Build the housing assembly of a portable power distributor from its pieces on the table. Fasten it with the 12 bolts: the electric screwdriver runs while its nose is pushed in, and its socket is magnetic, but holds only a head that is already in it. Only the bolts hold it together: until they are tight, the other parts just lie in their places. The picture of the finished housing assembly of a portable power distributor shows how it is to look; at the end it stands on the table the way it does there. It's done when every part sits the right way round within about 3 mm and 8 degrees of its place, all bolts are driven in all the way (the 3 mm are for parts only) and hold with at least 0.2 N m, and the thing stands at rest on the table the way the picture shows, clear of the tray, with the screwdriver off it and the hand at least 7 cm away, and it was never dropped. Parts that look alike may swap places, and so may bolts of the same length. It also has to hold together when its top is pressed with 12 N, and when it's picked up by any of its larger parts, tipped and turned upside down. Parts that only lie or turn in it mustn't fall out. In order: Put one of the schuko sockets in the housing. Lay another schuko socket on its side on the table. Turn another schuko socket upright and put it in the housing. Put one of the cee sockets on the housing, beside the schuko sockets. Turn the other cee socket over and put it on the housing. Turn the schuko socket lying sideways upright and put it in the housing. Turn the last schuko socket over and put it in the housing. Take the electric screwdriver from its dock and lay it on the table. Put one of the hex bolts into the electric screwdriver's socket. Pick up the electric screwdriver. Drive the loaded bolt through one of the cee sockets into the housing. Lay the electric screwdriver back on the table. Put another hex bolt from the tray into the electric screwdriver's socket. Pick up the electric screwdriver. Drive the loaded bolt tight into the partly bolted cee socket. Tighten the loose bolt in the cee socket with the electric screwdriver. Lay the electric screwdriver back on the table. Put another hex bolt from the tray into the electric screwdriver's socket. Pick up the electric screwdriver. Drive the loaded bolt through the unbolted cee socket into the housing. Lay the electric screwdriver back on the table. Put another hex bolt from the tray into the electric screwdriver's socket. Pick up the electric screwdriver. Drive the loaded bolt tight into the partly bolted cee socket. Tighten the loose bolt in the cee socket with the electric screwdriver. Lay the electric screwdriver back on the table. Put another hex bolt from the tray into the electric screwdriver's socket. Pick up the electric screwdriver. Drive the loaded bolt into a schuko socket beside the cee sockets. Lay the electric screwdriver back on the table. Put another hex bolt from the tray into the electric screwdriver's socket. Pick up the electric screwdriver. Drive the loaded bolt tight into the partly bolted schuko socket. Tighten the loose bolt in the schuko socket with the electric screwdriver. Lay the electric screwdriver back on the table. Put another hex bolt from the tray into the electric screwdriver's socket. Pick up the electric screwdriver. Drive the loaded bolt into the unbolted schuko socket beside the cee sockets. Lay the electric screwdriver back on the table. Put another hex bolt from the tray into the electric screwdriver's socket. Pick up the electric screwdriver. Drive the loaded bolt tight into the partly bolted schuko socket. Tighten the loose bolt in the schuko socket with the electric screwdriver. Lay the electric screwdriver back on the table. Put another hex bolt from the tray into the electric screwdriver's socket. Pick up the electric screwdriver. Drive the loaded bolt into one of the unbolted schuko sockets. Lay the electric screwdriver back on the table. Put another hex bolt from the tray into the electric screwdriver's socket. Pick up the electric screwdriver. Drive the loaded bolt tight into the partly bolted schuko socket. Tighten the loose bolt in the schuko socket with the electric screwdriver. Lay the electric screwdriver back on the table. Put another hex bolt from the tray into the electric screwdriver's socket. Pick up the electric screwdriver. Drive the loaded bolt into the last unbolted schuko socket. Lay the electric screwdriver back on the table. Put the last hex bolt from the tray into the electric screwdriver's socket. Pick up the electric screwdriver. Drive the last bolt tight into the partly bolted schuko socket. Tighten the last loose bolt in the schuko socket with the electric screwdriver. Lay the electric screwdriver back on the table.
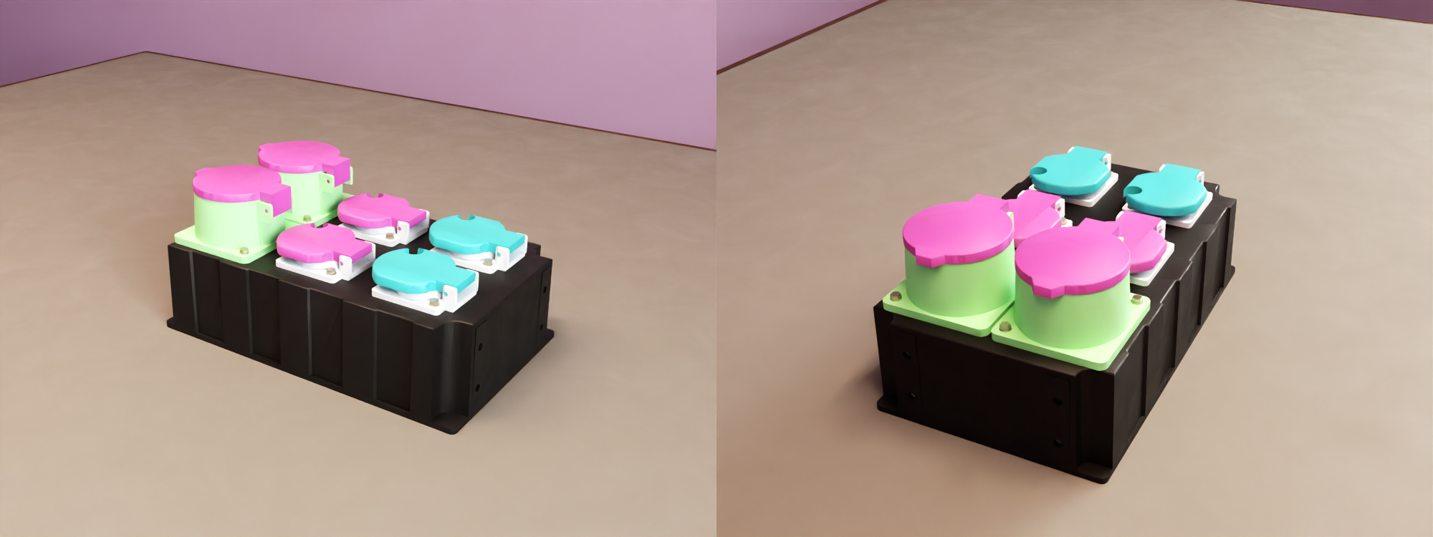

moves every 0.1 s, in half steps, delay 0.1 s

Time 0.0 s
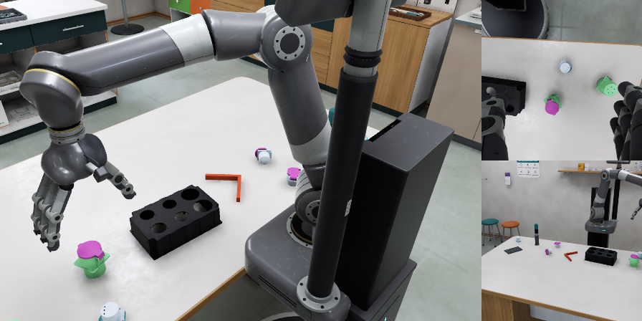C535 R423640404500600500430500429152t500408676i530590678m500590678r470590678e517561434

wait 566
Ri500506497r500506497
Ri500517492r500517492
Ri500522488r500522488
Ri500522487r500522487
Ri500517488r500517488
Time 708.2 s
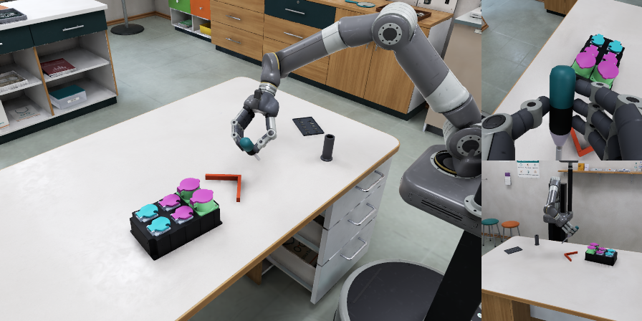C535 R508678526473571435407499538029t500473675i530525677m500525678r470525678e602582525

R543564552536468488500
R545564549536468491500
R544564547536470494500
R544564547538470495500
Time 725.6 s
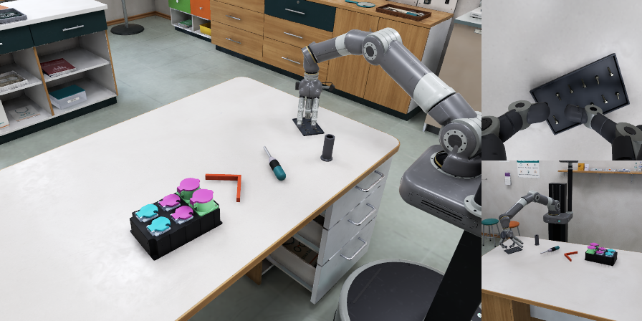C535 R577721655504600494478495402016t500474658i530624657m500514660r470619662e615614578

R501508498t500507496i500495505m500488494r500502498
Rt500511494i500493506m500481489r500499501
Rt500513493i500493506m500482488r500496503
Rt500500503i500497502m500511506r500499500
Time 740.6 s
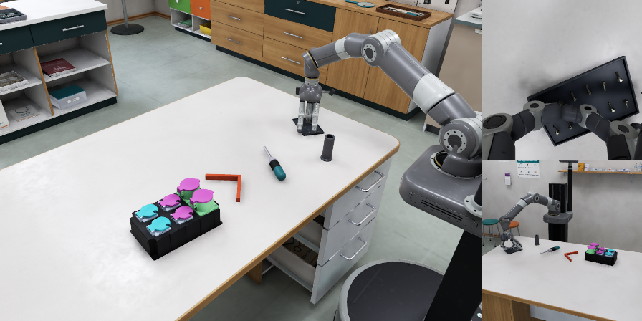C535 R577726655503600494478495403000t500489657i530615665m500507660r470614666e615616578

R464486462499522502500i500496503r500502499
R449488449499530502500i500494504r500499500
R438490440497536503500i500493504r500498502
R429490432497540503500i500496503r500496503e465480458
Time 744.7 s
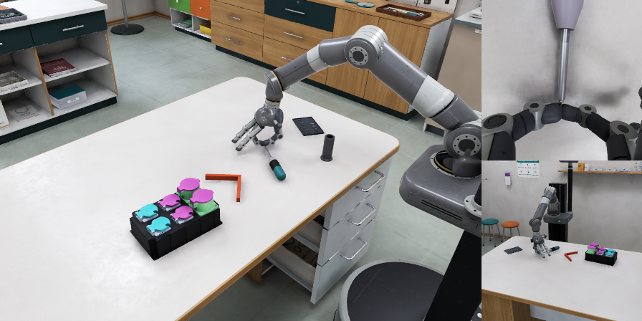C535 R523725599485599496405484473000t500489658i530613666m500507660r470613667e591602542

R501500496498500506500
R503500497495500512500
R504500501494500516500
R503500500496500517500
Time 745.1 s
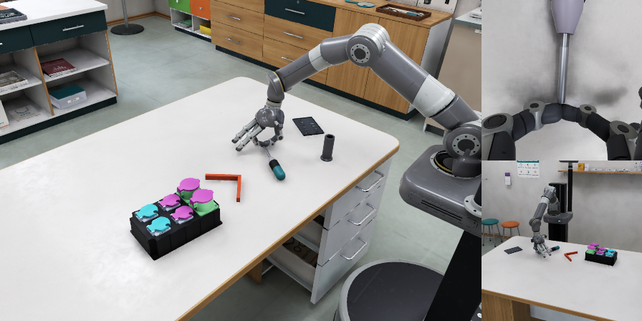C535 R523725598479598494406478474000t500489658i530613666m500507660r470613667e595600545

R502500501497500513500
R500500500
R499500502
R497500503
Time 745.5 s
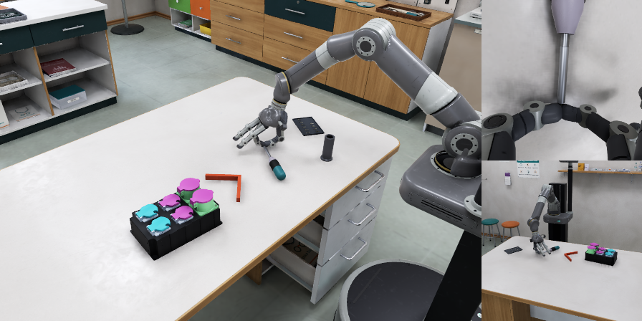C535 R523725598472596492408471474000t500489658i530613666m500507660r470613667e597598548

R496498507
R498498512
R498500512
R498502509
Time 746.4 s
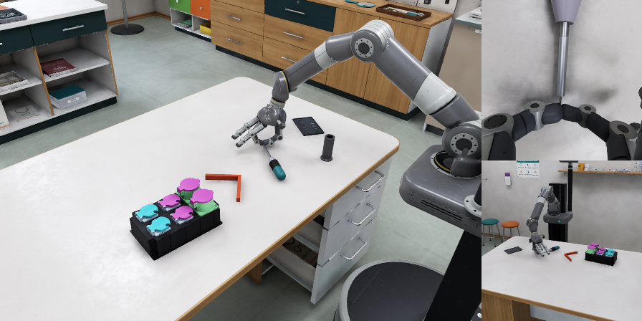C535 R522725601472596492408471474000t500490657i530613666m500506660r470613667e597600549

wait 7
Rm500498499
Rt500499500i500502498m500500499r500503498
Rt500496500i500508494m500505499r500508494
Rt500493500i500511491m500508500r500511491
Ri500510493
hold
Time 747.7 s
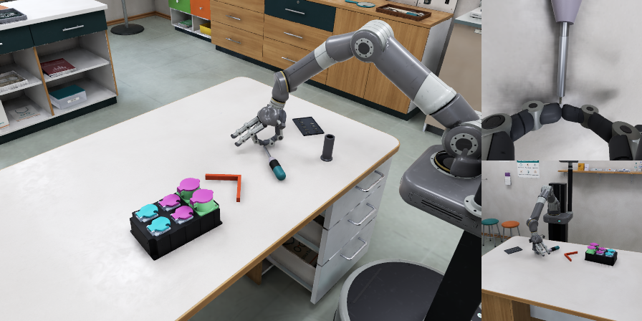C535 R522725601472596492408471474000t500487657i530619661m500510659r470620661e597600549

hold
Rr500502498
hold
R500494503
R499486504
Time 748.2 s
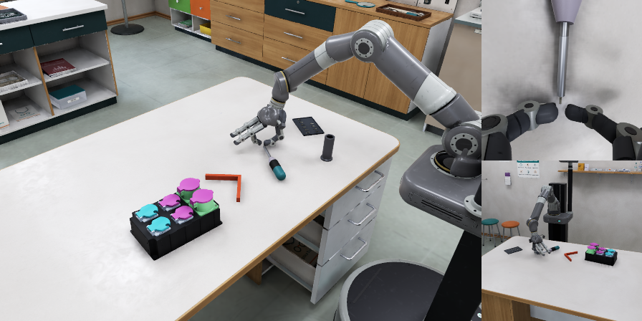C535 R522725601472596492408471474008t500483657i530624657m500515660r470623659e597600549

R502468504r500503497
R503454503e507478485
R503452503
R502464501
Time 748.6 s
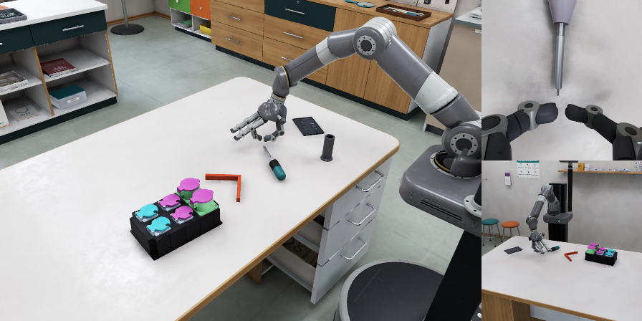C535 R522718602472596492408471474009t500483657i530624657m500515660r470622659e598597547

R502480501
hold
hold
hold
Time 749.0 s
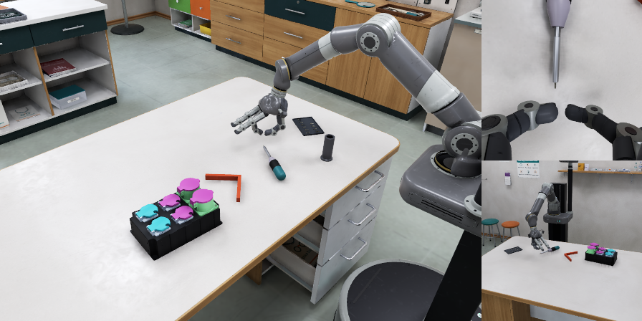C535 R523713602472596492408471474009t500483657i530624657m500515660r470622659e599595546

hold
hold
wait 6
Rt500498502m500502501r500503497
Rt500486513i500493506m500515511r500496503
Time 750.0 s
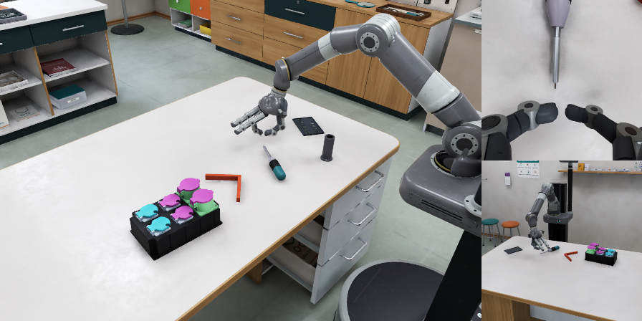C535 R523714602472596492408471474009t500483658i530624657m500515660r470622659e599595546

Rt500461522i500481513m500541520r500486510
Rt500437518i500472518m500562517r500476515
Rt500442507i500474515m500558506r500482510
Rt500458497r500491504
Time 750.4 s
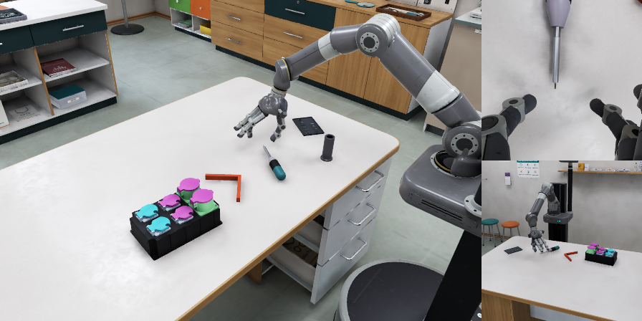C535 R523714602472596492408471474104t500438681i530603672m500565682r470600675e599595546

Rt500479495m500516497r500500499
Rr500504497
Rm500502499
Rr500505496
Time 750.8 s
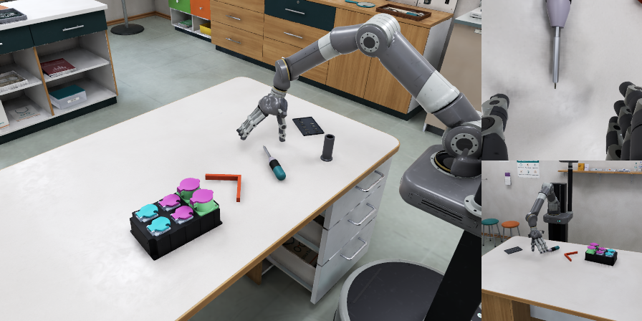C535 R523714602472596492408471474152t500408677i530592678m500591678r470590680e599595546

Ri500499500
hold
R500500497t500505500i500495500m500495500r500496497
R501498490t500512500i500488500m500488500r500490497
R504494480500500497500i500488500m500488500
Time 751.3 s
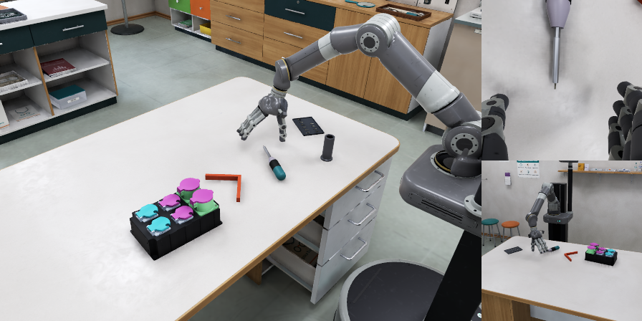C535 R523714601472596492408471474152t500410677i530587678m500587678r470586681e599595546

R508488462501500493500t500510499i500489499m500489499r500494497
R512484448503500490500t500508499i500489499m500489499r500490499
R518488432506502487500t500507500i500488500m500489500r500488500
R522492424506502484500t500507500i500487500m500488500r500488500
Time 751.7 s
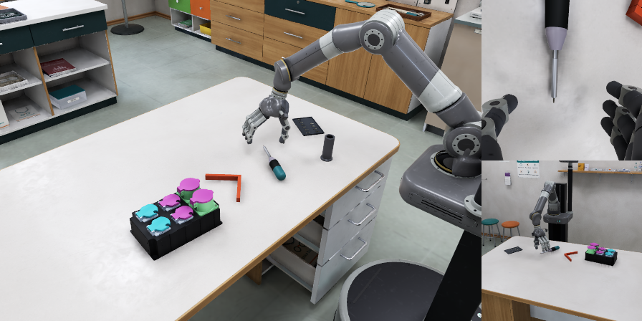C535 R525711592477597494406476474124t500423676i530571678m500571678r470572678e600590540

R520494420503500484500t500507499i500487500m500487500r500488500
R520496420504500483500t500508499i500487500m500488500r500488500
R521500419504500483500t500508499i500487500m500488500r500488500e493486434
R520502420504500483500t500509500i500487500m500488500r500488500
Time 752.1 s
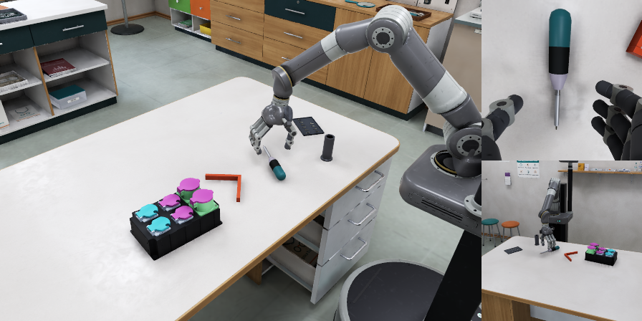C535 R531710572490599498404490474099t500433676i530553678m500554678r470556678e599584523

R517502430503500484500t500510500i500488500m500488500r500488500
R514502446502500488500t500511500i500488500m500488500r500488500
R509504461502500491500t500512500i500495500m500495500r500489500
R505502475t500511500i500495500m500495500r500495500
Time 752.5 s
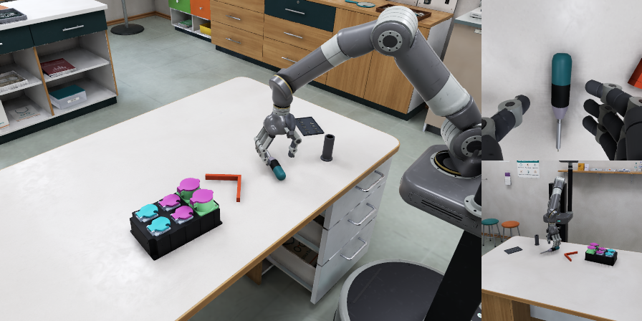C535 R534711560498600500404498474074t500444676i530540678m500541678r470542678e599582514

R502500488500500497500t500512500i500498500m500496500r500496500
Rt500512500m500497500
Rt500503500i500498500r500497500
Rt500510499i500493499m500493499r500493499
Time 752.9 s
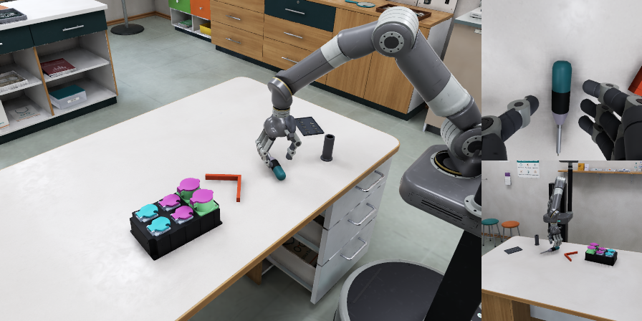C535 R534711559500600500403500474060t500455676i530538678m500538678r470538678e599582513

Rt500518496i500489498m500489498r500489498
Rt500521495i500489498m500489498r500489498
Rt500498501i500505501m500505501r500505501
hold
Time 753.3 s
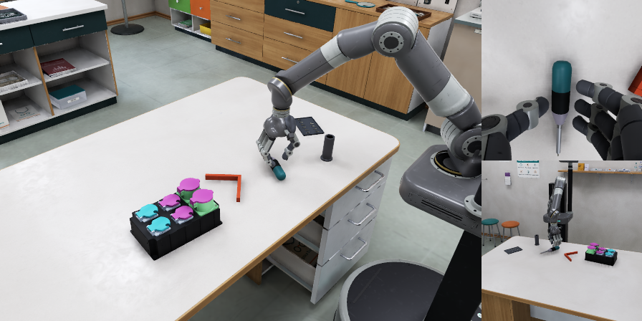C535 R534711558500600500403500474034t500471672i530528676m500528676r470528676e599582513

hold
hold
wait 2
R500502500
R500508500
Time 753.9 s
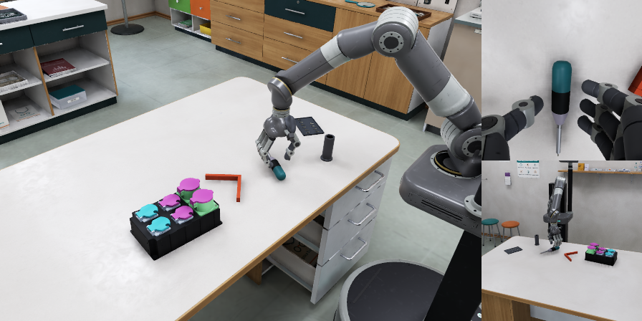C535 R534711559500600500403500474054t500461676i530537678m500537678r470537678e599582513

R500518500
R503530500
R503538500
R503540500
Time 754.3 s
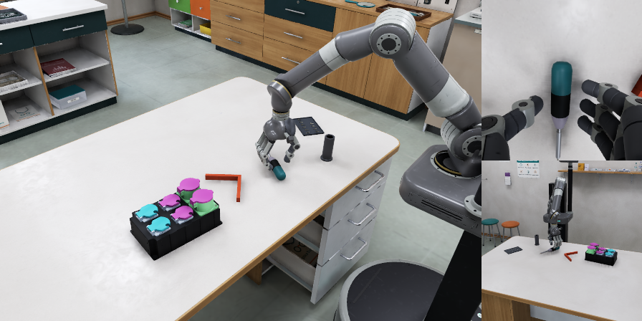C535 R534715558500600500404500474054t500460676i530537678m500537678r470537678e597584514

R500536500
R500526500
R500514500
hold
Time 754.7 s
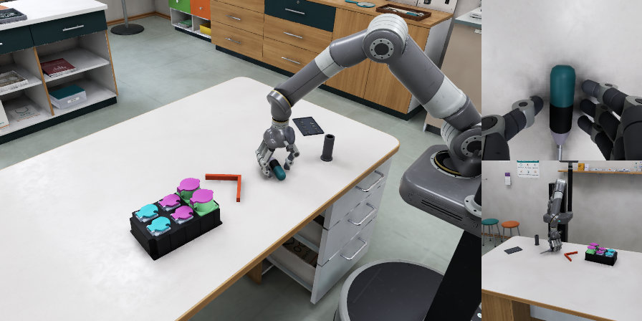C535 R534722559500600500403500474054t500460676i530537678m500537678r470537678e594587515

hold
Rt500501500i500499500m500499500r500499500
Rt500505500i500495500m500495500r500495500
hold
Rt500505500i500495500m500495500r500495500
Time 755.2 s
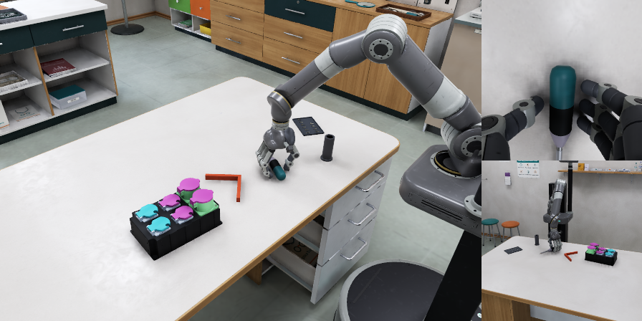C535 R534723558500600500403500474049t500462676i530534678m500535678r470535678e594587515

Rt500505500i500495500m500495500r500495500
Rt500505500i500495500m500495500r500495500
Rt500505500i500495500m500495500r500495500
Rt500505500i500495500m500495500r500495500
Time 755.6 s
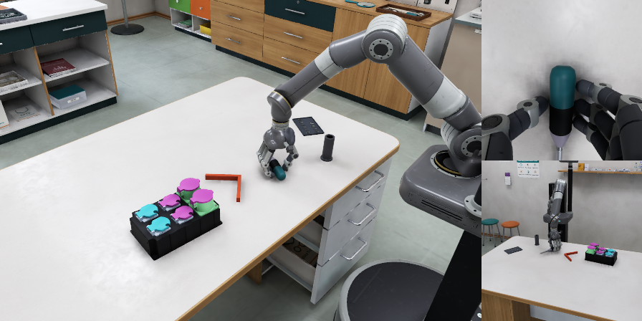C535 R534723558500600500403500474038t500468676i530528678m500529678r470529678e594587515

Rt500505500i500495500m500495500r500495500
Rt500499500i500499500m500495500r500499500
Rt500506498i500498499m500497499r500497499
Rt500516494i500493497m500493497r500492497
Rt500525490i500488496m500489496r500488496
Rt500525490i500487496m500488496r500487496
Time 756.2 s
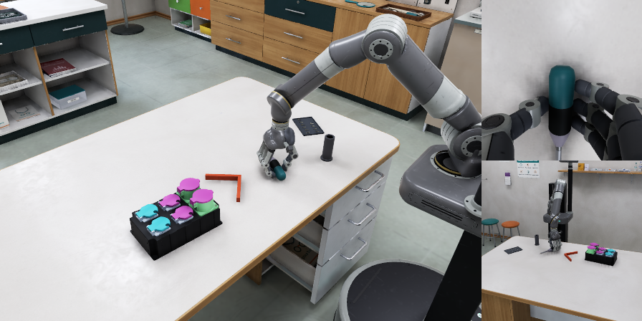C535 R534723558500600500404500474031t500471675i530525677m500525678r470525678e594587515

Rm500487496
hold
hold
hold
Rr500486496
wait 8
Rt500523492
hold
hold
hold
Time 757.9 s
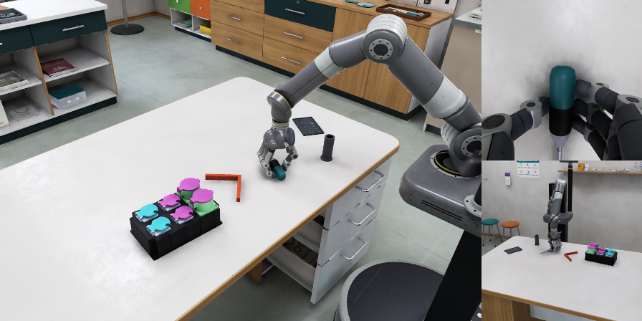C535 R534723558500600500404500474030t500472675i530525677m500525678r470525678e594587515

hold
hold
hold
hold
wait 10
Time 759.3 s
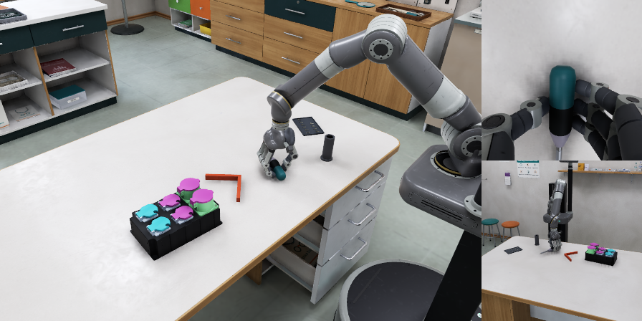C535 R534723558500600500404500474030t500472675i530525677m500525678r470525678e594587515

hold
hold
hold
hold
hold
hold
hold
Rr500486495
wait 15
Rm500486495
hold
hold
Rm500487496
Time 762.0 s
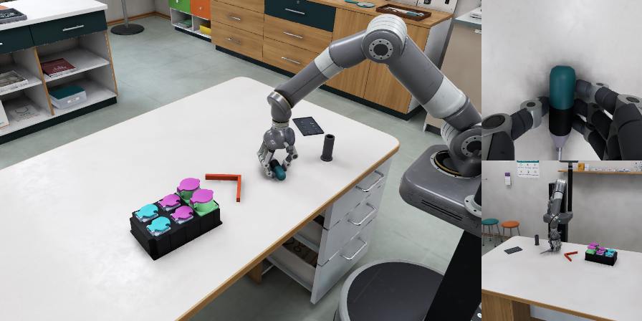C535 R534723558500600500404500474030t500472675i530525677m500525678r470525678e594587515

hold
hold
hold
hold
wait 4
